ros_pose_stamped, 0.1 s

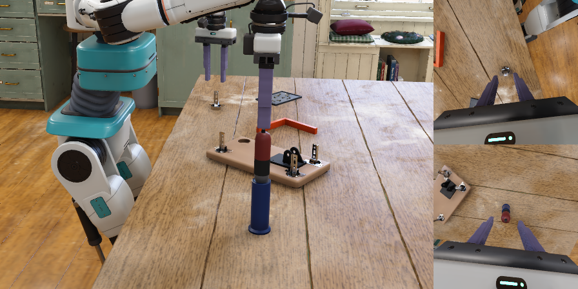R 475 -546 255, 0 1 -100, -1 -100 -1, 70. L 297 264 112, 0 0 -100, -96 26 0, 44. Base. Camera 485 -1640 619, -9 93 -36, 100 10 1
right_pose: {position: {x: 0.4749, y: -0.5461, z: 0.2553}, orientation: {x: -1.000, y: 0.003, z: 0.001, w: 0.003}}
right_gripper: {position: 0.0698}
left_pose: {position: {x: 0.2974, y: 0.2636, z: 0.1124}, orientation: {x: -0.607, y: 0.795, z: 0.000, w: 0.002}}
left_gripper: {position: 0.0439}
base: {forward: 0.0000, left: 0.0000, turn_left: 0.000}

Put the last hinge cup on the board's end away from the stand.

right_pose: {position: {x: 0.4754, y: -0.5462, z: 0.2549}, orientation: {x: -1.000, y: 0.003, z: 0.001, w: 0.003}}
left_pose: {position: {x: 0.2986, y: 0.2630, z: 0.1024}, orientation: {x: -0.609, y: 0.793, z: 0.000, w: 0.000}}
base: {forward: -0.0002, left: 0.0000, turn_left: 0.000}
